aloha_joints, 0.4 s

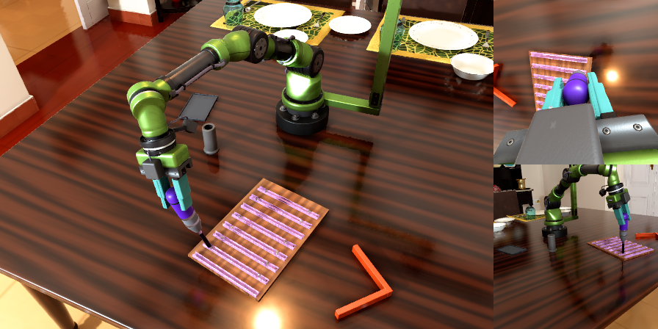R joints 13 54 0 38 -14 97 -44, 604 -75 189, 19 23 -95, 3 -97 -23, 35. Camera 1064 321 819, -66 -33 -68, -41 91 -4
[0.220, 0.938, -0.002, 0.659, -0.236, 1.693, -0.767, 0.37]

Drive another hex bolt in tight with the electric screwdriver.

[0.221, 0.944, 0.000, 0.650, -0.236, 1.705, -0.769, 0.00]
